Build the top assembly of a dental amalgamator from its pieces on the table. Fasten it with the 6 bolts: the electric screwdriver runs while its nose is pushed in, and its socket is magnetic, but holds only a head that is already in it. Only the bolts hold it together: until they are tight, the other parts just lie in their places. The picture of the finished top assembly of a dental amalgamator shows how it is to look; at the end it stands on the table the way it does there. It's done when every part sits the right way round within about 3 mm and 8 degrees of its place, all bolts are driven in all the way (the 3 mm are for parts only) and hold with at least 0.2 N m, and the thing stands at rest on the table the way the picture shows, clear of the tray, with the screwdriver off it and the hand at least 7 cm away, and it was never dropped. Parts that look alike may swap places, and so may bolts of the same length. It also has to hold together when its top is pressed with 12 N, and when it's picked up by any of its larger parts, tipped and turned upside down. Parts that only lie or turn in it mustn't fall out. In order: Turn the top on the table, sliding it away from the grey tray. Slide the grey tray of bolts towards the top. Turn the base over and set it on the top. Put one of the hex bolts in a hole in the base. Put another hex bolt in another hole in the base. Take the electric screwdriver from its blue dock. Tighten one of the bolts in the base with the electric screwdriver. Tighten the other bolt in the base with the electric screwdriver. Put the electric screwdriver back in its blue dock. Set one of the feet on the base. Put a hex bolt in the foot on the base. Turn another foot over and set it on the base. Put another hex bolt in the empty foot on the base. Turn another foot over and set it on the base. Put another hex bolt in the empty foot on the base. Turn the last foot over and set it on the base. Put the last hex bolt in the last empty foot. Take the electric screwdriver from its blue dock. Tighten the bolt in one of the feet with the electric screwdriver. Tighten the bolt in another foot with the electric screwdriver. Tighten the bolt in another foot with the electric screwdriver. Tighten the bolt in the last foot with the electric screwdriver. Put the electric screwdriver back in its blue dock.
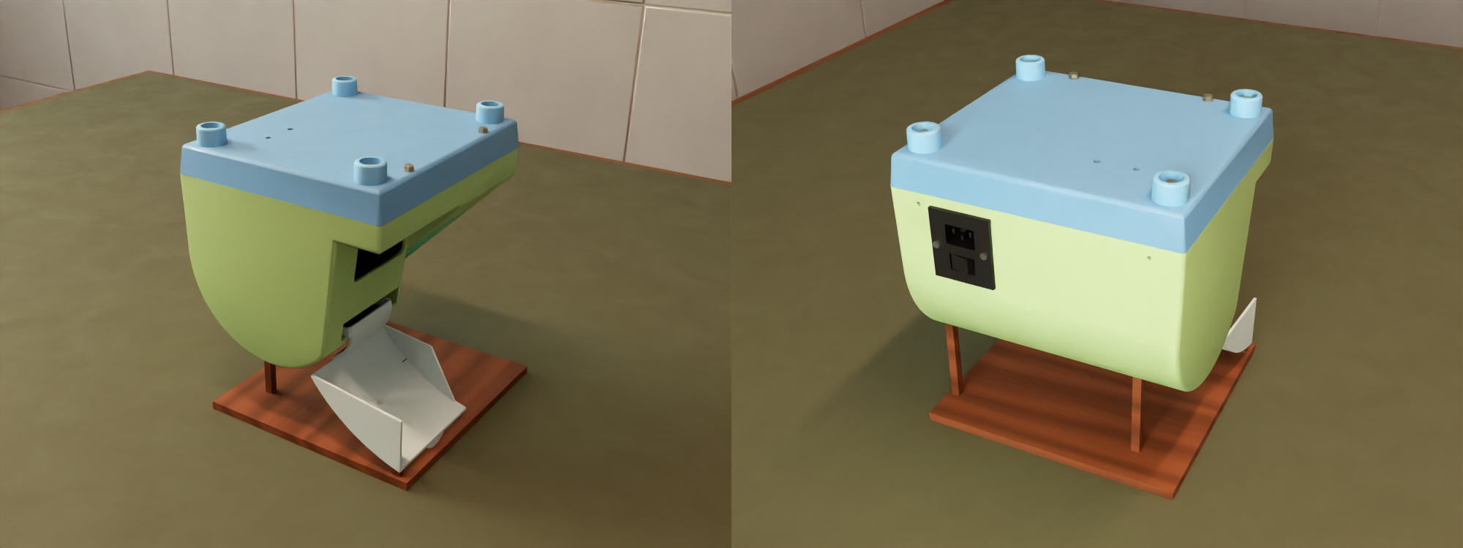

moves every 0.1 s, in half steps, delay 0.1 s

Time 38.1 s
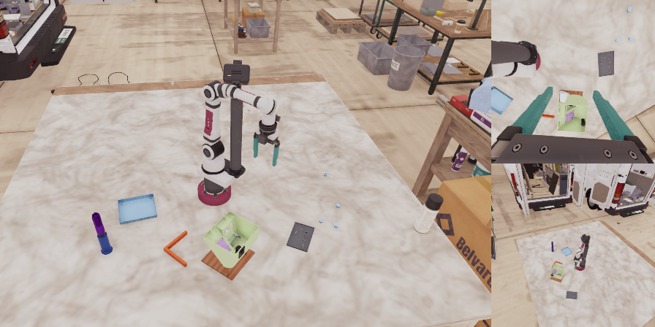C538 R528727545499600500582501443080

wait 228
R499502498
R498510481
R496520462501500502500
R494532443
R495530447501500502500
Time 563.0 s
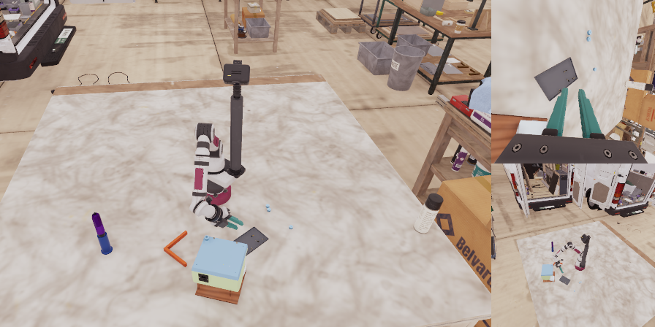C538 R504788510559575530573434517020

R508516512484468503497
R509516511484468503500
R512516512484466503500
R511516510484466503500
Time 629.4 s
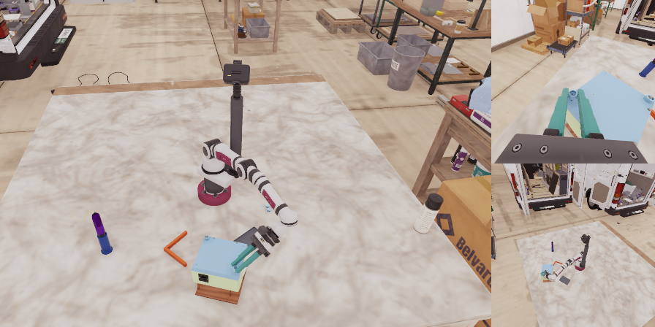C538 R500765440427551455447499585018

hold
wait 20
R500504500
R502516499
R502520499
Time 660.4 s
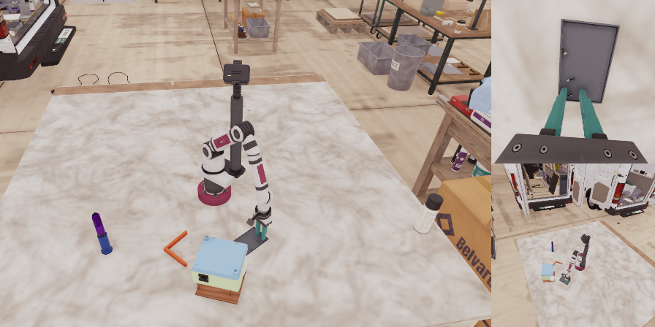C538 R528818521500600501432499573024

R492478488500500500500
R486480478
R476486471
R472494467
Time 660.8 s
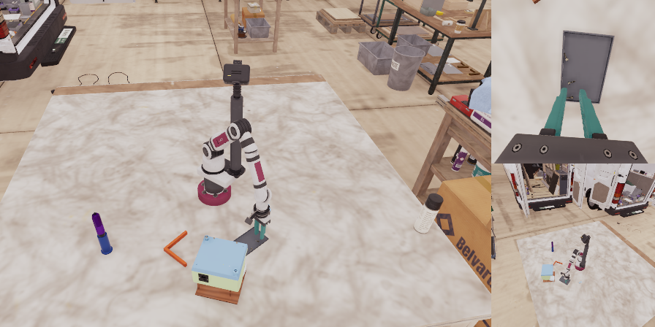C538 R526813517501600501432499573024

R473496464
R473496464
R473496466
R475496470
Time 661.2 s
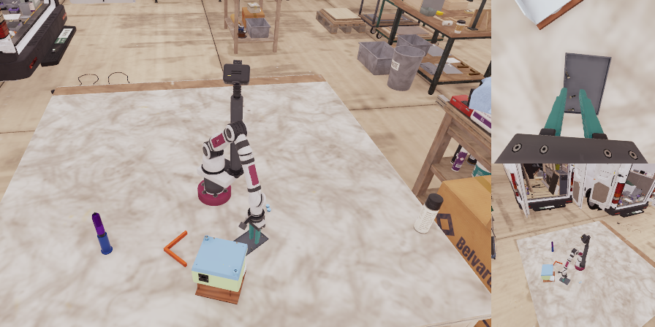C538 R520812510501600502432499573024

R480498476
R487500486
R493500494
hold
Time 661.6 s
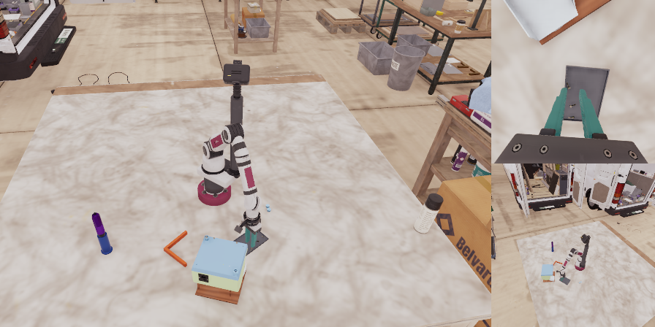C538 R516812506501600502432499573024

hold
hold
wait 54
R500500500500502500500
R502500499500510500500
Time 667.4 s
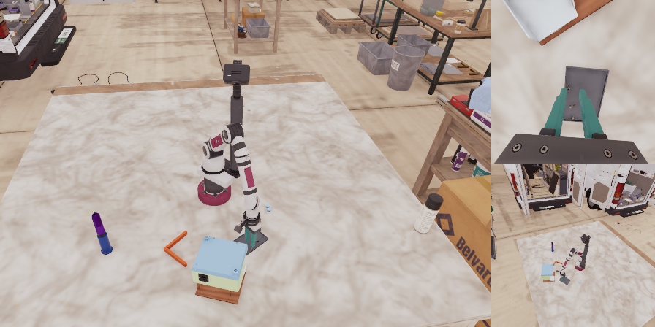C538 R516812506500600501432499573024

R502498499500518500500
R500498500500526500500
R500500500500532500500
R502500499500534500500
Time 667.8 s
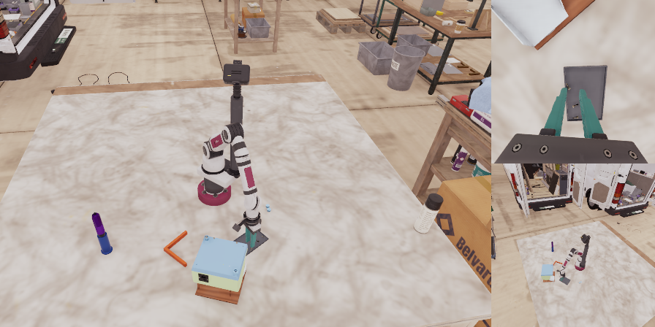C538 R516812505500600501444499583024

R502500499500536500500
R502500499500536500500
R502500499500536500500
R503498501500538500500
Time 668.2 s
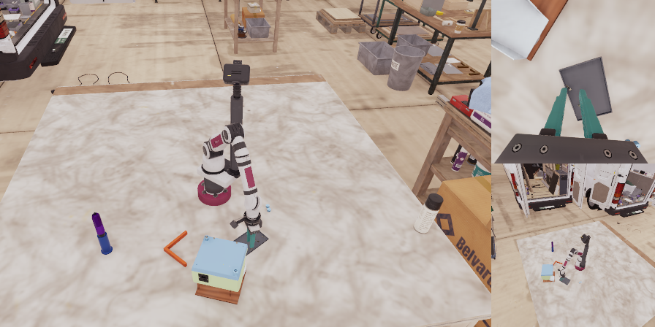C538 R516812505501600501468499595024

R503498501500538500500
R500500500500536500500
R500500500500536500503
R500498500500536500500
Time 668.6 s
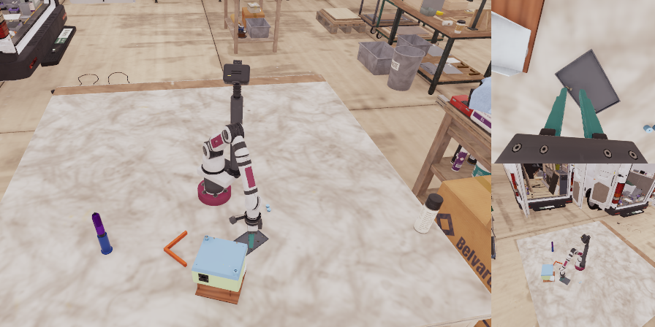C538 R516812505501600501496499600024

R502498499500536500500
R502500499500536500495
R503500501500536500494
R503498501500536500500
